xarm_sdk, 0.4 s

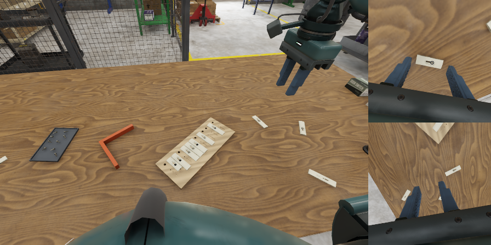R 421 -338 244, 0 0 -100, 100 -3 0, 34. L 318 679 31, -3 -3 -100, -72 -69 4, 68. Base. Camera 109 -13 481, 68 -12 -72, -17 -99 0
right.set_servo_cartesian([421.1, -338.3, 243.5, -180.0, -0.2, 88.3])
right.set_gripper_position(264)
left.set_servo_cartesian([318.2, 679.4, 31.0, 177.8, 0.0, -46.1])
left.set_gripper_position(522)
base.move(0.0, 0.0, 0.0)

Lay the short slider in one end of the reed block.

left.set_servo_cartesian([318.0, 679.9, 15.2, 177.9, 0.0, -46.1])
base.move(0.0, 0.1, 0.0)
